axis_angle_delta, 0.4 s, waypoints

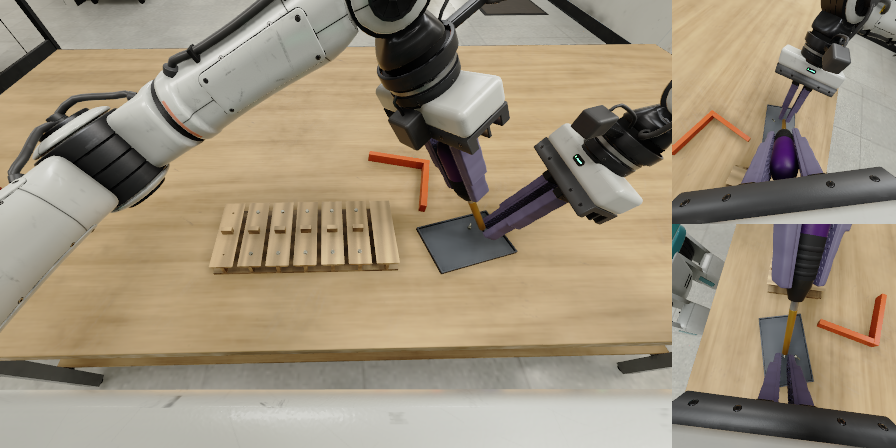R 404 -265 43, 0 41 -91, 100 0 0, 11. L 404 -178 150, 0 -55 -83, -85 -44 29, 31. Base. Camera 143 0 424, 58 0 -82, 0 -100 0

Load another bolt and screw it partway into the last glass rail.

right position: -0.1 0.2 0.3; rotation: -0.17 0.25 -0.95 0.2
left position: -0.1 2.1 2.4; rotation: 0.05 -0.99 0.11 0.3; gripper: 0.0
base: -0.1 0.0 0.0
